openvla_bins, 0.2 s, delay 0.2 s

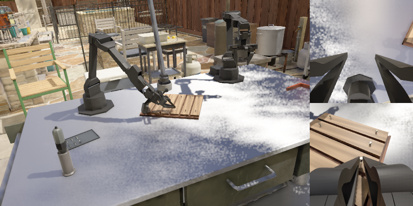R 95 19 1228, 78 52 36, 21 33 -92, 6. L 494 -226 1336, 7 94 33, -99 4 10, 54. Camera 574, -8 -91 -41

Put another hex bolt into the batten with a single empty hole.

128 129 128 129 128 128 7 128 128 128 128 128 128 209
